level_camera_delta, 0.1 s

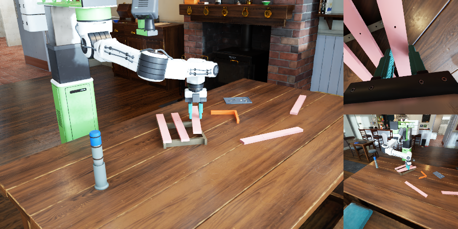R 91 548 1383, -1 100 0, 100 1 -2, 34. Base. Camera 625, -1 36 93, 100 3 0

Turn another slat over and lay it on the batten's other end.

R500506510500485500467 B500500500
